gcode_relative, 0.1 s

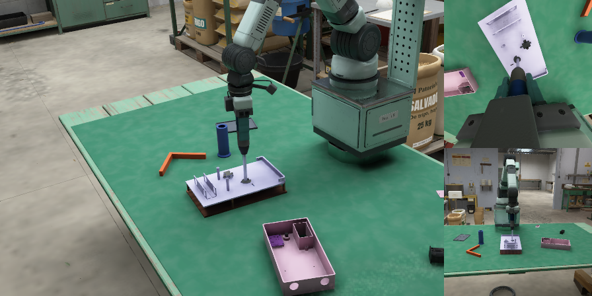R 439 8 202, 1 0 -100, -34 -94 0, 35. Camera 1069 1182 854, -38 -80 -46, -88 46 -8

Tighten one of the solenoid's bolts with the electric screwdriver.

G91 G1 X0.0 Y0.0 Z7.0 A0.0 B0.0 C0.0 S0.1
